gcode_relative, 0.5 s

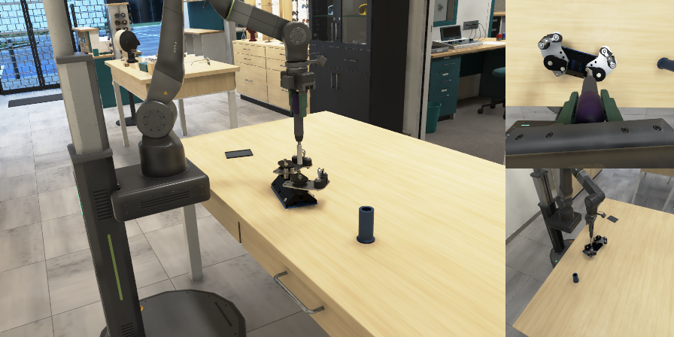R 438 -224 293, 0 0 -100, 11 -99 0, 35. Base. Camera -254 -1373 619, 39 85 -35, 90 -44 -7

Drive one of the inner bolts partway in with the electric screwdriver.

G91 G1 X-0.9 Y6.7 Z-13.0 A0.0 B0.0 C0.0 S24.6
